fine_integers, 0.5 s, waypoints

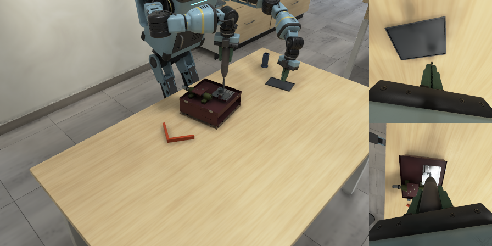R 482 -191 1052, 1 0 -100, 87 49 1, 36. L 613 197 831, 0 -19 -98, 98 -17 3, 2. Base. Camera 1332 -1324 1768, -55 55 -62, 71 70 0
48168,-19089,105221,15875,27024,107,3600,61275,19652,83061,22934,19165,-1823,163,0,0,0

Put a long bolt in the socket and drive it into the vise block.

48237,-19122,104781,15894,27052,40,0,57523,14471,85267,24922,8411,-2247,49,-10,11,0
